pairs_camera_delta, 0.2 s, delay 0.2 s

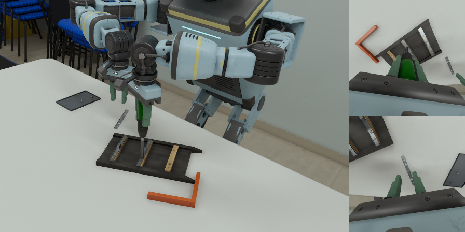R -196 -62 1276, -8 86 51, -95 -22 23, 30. L -91 9 1046, -8 86 50, -53 -46 71, 31. Base. Camera 1461, 8 -86 -50

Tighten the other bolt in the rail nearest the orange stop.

R: position x=+0 y=+0 z=+0 | L: position x=+0 y=+3 z=+2 grip=-31
